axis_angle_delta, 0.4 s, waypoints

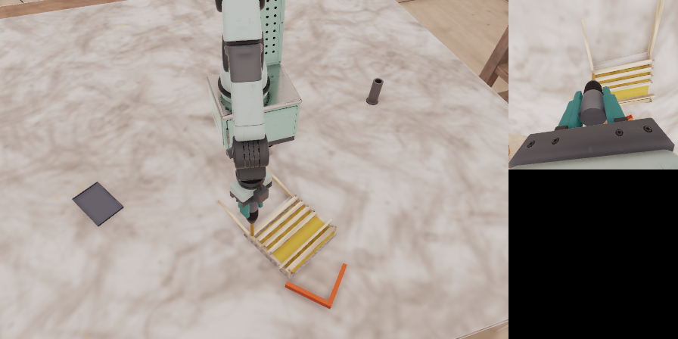R 395 -128 190, -2 1 -100, -42 91 1, 36. Camera 901 -280 1010, -59 19 -78, 30 95 0

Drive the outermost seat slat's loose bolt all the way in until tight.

position: 0.0 0.0 0.2; rotation: -0.23 -0.97 -0.04 1.3; gripper: 0.0
